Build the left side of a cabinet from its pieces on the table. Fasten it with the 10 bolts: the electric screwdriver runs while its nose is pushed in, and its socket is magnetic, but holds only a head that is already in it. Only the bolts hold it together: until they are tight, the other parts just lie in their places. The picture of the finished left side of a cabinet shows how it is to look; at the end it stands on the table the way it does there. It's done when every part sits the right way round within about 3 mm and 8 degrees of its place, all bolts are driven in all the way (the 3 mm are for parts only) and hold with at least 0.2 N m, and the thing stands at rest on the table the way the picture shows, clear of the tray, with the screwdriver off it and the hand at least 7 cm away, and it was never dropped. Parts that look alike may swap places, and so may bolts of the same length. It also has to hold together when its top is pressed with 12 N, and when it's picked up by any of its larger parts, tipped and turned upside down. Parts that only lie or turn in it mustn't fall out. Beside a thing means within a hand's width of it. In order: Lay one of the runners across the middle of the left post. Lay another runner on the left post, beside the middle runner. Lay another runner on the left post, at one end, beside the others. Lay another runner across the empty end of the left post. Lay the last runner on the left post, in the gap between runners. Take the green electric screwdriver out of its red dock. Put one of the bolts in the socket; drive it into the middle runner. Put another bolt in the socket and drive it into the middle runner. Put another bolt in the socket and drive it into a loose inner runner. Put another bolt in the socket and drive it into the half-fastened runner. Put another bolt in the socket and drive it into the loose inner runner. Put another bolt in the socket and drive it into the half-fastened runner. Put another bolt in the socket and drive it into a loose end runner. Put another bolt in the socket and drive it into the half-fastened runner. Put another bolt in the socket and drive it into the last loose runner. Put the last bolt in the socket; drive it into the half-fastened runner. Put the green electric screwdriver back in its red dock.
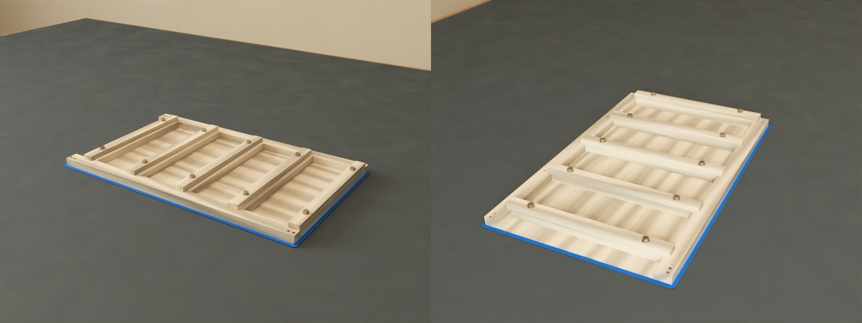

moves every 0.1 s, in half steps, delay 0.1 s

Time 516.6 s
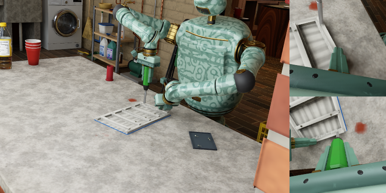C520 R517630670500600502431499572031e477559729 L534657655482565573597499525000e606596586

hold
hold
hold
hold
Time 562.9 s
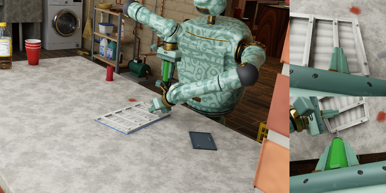C520 R536614653500600502431499573031e490548708 L521657642452565559578499563000e608588584

R434456545 L504474492494502498514
R430458548 L515466473484506495506
R434462543 L527472451474510493505
R442468539 L538488430463516490500
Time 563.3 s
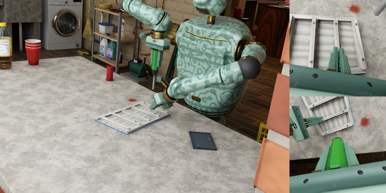C520 R521605663501600502431499573031e484545725 L524651636457573553580504560004e609578583

R454474532 L544500420457520486506
R467482526 L548506415457522484500
R481488515 L550506415459524482504
R494494506500498500500 L548504413459524480500e506468506
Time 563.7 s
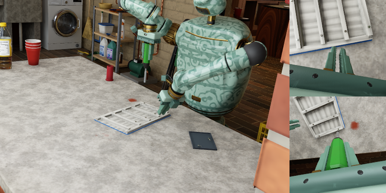C520 R514601668500600502431499573031e483544734 L535652618473590533589511543014e611565585

L548502413459524480503e510488499
L548502415461526478500e510498497
L544502422465524478503e506502498
L539500432471520481500e504502498
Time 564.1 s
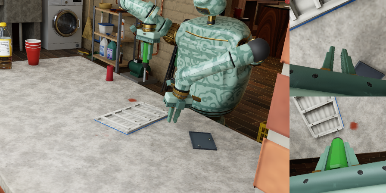C520 R513601668500600502431499572031e483544734 L545652600492599509597506524020e614564584

L531502448479514485500
L520506467485510489500e498502500
L511506483492506492500
hold
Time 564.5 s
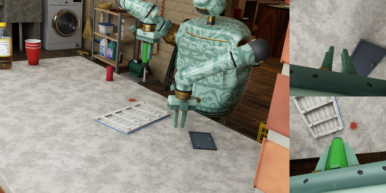C520 R514601668500600502431499572031e483544734 L550653592501600498599500515020e614564584

R500498500
hold
hold
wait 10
B501507500
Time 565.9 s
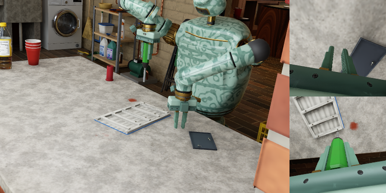C520 R513601668500600502431499572031e483544734 L550654591501600498599499515020e614564584

B502520500
B503534500
B504545500
B505549500
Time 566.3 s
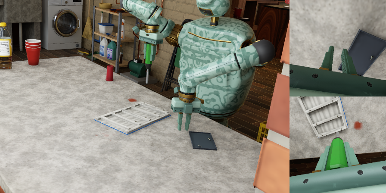C520 R520601659501600502431499572031e492544723 L557653583501600498599499515020e623564573

B505547500
B504540499
B503527499
B502513500
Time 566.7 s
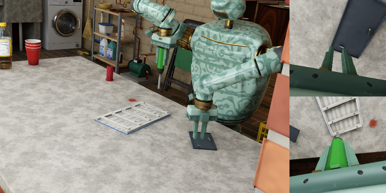C520 R533601644500600502431499572031e502544709 L569654568501600498599499515020e633564560

hold
hold
hold
hold
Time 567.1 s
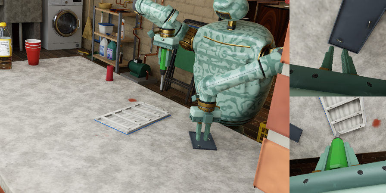C520 R533601643501600502431499572031e503544709 L569654567501600498599499515020e634564559

hold
hold
hold
hold
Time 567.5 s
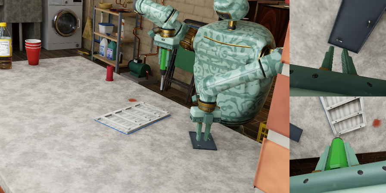C520 R533601643500600502431499572031e503544709 L570654566501600498599499515020e634564559

hold
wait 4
L502506500
L502512500
L500510500
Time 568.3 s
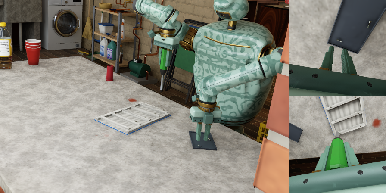C520 R533601643500600502431499572031e503544709 L570655566501600498599499515020e633565559

hold
hold
L502498502
hold
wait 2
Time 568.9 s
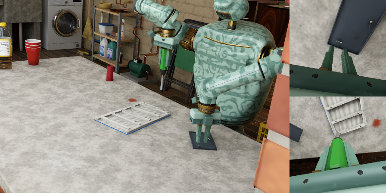C520 R533601643501600502431499572031e503544709 L570656566501600498599499515020e633566559

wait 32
L500500502
L500508508
L501516516500500502500
L501520520
L501520516
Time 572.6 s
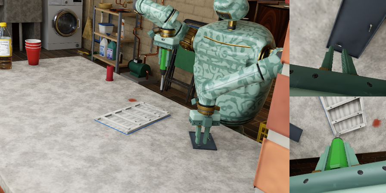C520 R533601643500600502431499572031e503544709 L569659569500600498599500515020e632567559

L501520510
L502516504e500518496
L502508500
hold
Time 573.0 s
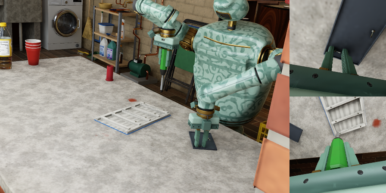C520 R533601643501600502431499572031e503545709 L570662570500600498599500515020e632570558

hold
L500500502500500500497
hold
L502500502500500500497
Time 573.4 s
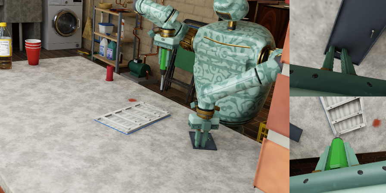C520 R533601643500600502431499572031e503545709 L569662570500600498599500515017e632570558

hold
hold
hold
hold
L500500500
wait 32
L502492502
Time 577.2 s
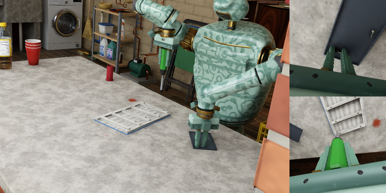C520 R533601643500600502431499572031e503545709 L569662570500600498599500515016e632570558

L502484506
L501486510
L503496514
L503508512
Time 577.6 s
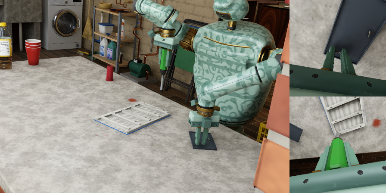C520 R533601643500600502431499572031e503545709 L570661572500600498599500515016e632569558

L502512504
L502508500
L502502500500500500505
hold
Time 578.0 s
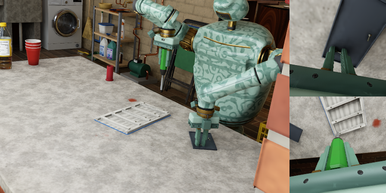C520 R533601643500600502431499572031e503545709 L570662573500600498599500515021e632570558

hold
L500500502
hold
L500490502
L502476502500498500503
L502474500500478500500
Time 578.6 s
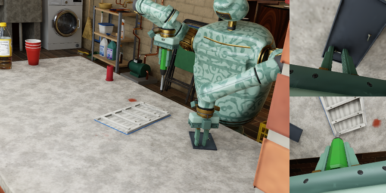C520 R533601643501600502431499572031e503545709 L570661573501600498599500515021e632569558

L504484500500452500497
L504492500500440500500
L504494498500438500500
L506494500500436500497
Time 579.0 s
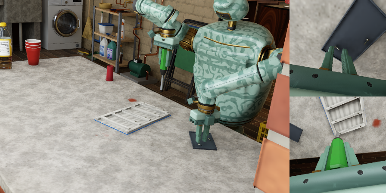C520 R533601643501600502431499572031e503545709 L571658572501600499587500549019e634569558

L506494500500436500500
L504494500500436500497
L504494500500436500500
L506494500500438500497
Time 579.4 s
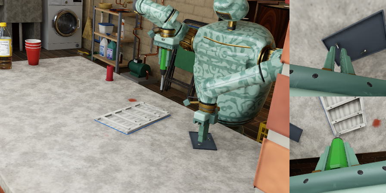C520 R533601643501600502431499572031e503545709 L572657572501600499553500585013e636570557

L506494500500444500500
L504494500500454500500
L502496500498468500500e500496502
L502498500498484500500
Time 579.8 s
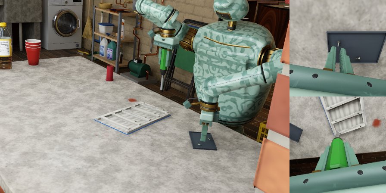C520 R533601643501600502431499572031e503544709 L573656571501600500516500599010e637570557

L502500502500494500500
L502502502500498500503
L500498500500500500500
L500496500500500500497
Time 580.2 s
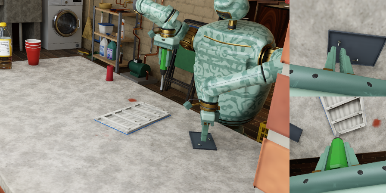C520 R533601643501600502431499572031e503544709 L573656571501600499511500599013e637570557

L502498502
hold
hold
hold
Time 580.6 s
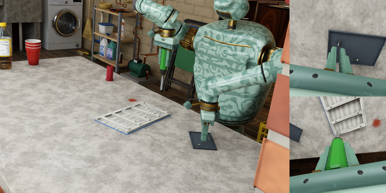C520 R533601643500600502431499572031e503544709 L573656571501600500511500599008e637570557

hold
L500498500
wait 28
L502500502
L500510502500502500500
L500520502500504500500
L500522502
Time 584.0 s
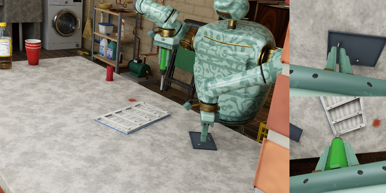C520 R533601643500600502431499572031e503544709 L573658572501600500512500599008e636571557

L498520502500502500500
L498516502
L500512500
hold
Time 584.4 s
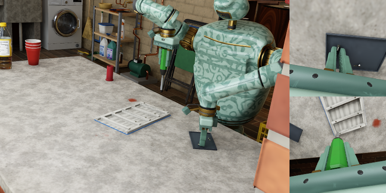C520 R533601643501600502431499572031e503544709 L573662572502600500513500599008e635574557

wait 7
L500500502
hold
hold
hold
L502502500500500502492
hold
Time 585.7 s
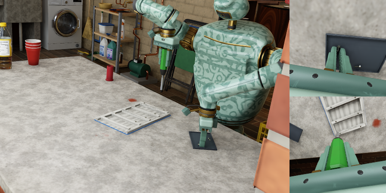C520 R533601643500600502431499572031e503544709 L573662572501600500513500599007e635574557

hold
hold
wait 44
L500498500
L502486500
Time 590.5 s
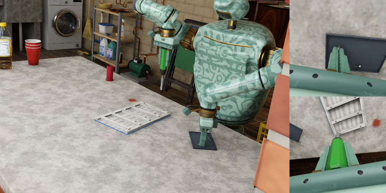C520 R533601643500600502431499572031e503544709 L573662572501600500513500599002e635574557

L496470504502502502500
L479454517513508511500
L461448528521516523500
L448464539530522535500
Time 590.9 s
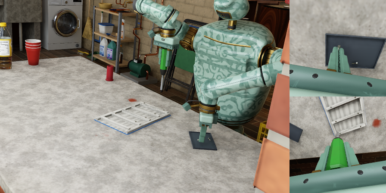C520 R533601643501600502431499572031e503544709 L569655574495600506517495598002e639572556

L438480549536524542500
L434486549536524546500
L434488547535524550500
L434486549533522552500
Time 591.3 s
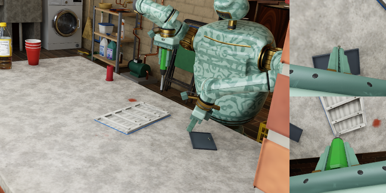C520 R533601643501600502431499572031e503544709 L555651584469589534539480590002e643584555

R500496496500502500500 L434484547533520554500
R497496482500506500500 L434484547531518556500
R496498462500512500500 L436484547529516559500
R491498436500522500500 L438482547527512559500
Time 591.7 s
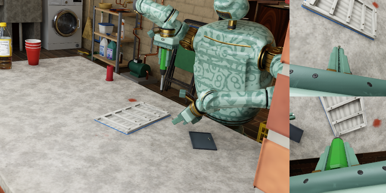C520 R533601640501600502433499574031e503544705 L540647595445560558561481577002e642603558

R488498417500530502500 L444482543525508555500
R485498405498532502500 L452488537521506549500
R483498405498532502500 L461494528516504539500
R486500415498530500500 L475500519511502527500
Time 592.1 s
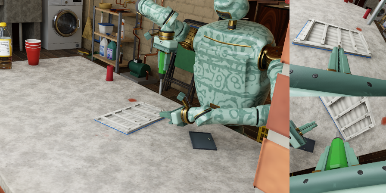C520 R530601621501600502451498587031e509545688 L529644603433526570571495570002e637622567

R492502430498524500500 L487502511507500516500
R495508448498518502500
R498514466498512502500 L500500504
R499518486
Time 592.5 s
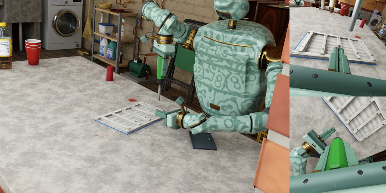C520 R528603606501600502467498594031e514547677 L526644605431516571572499569002e636626570

R500518496498502500500
R500508502
R502500502
hold
